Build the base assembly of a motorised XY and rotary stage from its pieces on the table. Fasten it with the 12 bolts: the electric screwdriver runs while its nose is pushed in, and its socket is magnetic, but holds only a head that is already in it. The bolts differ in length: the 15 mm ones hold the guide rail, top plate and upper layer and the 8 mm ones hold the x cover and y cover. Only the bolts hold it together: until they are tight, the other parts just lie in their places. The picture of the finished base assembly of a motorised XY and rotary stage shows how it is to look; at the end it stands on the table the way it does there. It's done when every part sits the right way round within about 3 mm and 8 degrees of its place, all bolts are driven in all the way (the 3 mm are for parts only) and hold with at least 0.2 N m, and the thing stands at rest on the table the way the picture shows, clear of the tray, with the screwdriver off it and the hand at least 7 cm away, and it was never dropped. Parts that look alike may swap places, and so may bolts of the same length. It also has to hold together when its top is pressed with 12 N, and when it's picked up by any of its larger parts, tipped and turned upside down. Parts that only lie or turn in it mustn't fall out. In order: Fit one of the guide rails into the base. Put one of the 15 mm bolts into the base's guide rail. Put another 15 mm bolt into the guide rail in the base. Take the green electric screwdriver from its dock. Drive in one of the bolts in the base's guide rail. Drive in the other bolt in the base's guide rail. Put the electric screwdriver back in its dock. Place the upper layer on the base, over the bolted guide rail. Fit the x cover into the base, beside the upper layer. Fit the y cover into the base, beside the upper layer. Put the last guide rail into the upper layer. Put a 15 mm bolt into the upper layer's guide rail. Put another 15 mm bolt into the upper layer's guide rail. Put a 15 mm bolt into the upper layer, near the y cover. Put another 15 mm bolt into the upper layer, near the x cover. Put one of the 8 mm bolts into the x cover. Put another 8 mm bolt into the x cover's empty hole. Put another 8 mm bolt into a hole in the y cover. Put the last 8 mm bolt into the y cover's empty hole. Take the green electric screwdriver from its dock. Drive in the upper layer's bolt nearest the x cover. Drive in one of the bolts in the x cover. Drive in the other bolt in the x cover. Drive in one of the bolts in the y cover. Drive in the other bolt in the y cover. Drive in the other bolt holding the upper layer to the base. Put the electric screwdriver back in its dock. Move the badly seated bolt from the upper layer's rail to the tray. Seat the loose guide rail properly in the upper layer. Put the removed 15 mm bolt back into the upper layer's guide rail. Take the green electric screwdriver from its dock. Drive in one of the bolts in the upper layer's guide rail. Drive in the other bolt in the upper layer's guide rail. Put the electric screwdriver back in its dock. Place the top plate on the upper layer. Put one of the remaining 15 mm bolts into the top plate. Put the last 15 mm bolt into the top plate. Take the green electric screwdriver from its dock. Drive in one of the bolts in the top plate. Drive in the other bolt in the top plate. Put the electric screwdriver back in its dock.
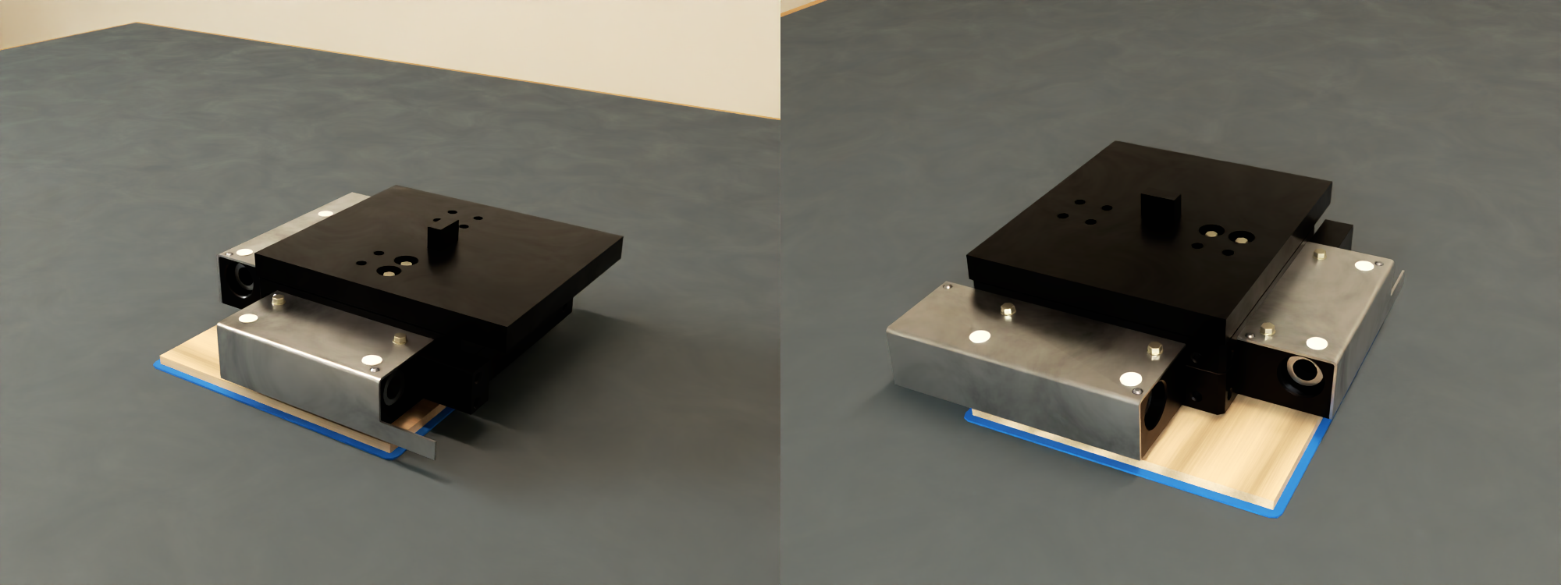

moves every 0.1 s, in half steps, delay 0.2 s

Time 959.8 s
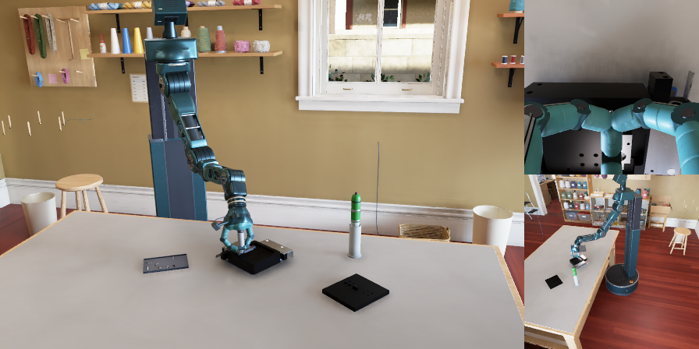C518 R476684616498600498478502598000t500491636i507504636m492504636e441625692

Rm501499499
R500502500m501499499
R500506500m501499499
R500506500m501499499
R500504500m501499500
Ri499499499m501499499
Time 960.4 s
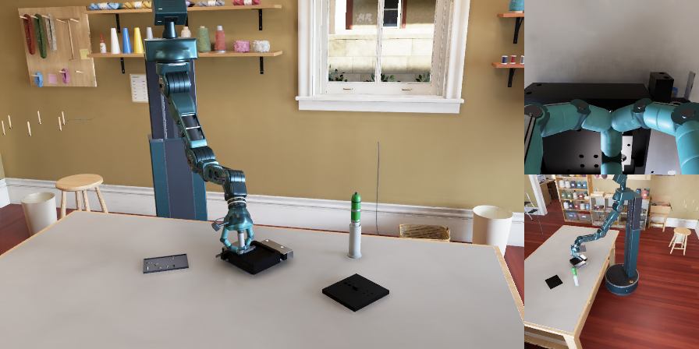C518 R477685616498600498478502598000t500491636i507504636m493504636e441625692

Rm501499500
hold
hold
hold
